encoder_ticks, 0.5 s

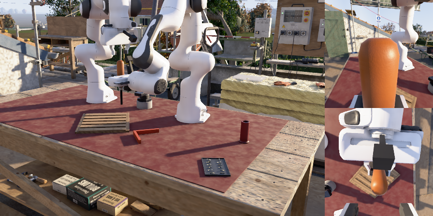R joints 58 21 -4 78 1 80 -26, 448 190 1168, 0 0 -100, 98 -18 0, 56. L joints -9 6 3 141 73 100 -148, 449 190 1046, -23 -97 -1, -97 23 0, 35. Camera 1625 1195 1341, -80 -52 -28, -55 84 1
2705,2292,2006,2938,2061,2961,1755,56,1943,2118,2086,3649,2879,3188,362,35

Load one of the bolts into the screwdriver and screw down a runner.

2702,2296,2011,3003,2060,2892,1756,56,1943,2117,2086,3649,2879,3188,363,0
